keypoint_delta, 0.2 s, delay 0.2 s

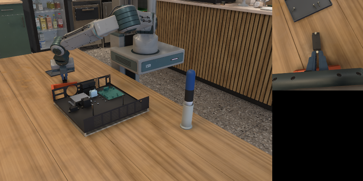R -382 504 1212, -13 88 45, 95 -1 30, 6. Base. Camera 1304, 0 43 90, 100 0 0

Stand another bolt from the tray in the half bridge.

R495514500513501504502500501 B500500500
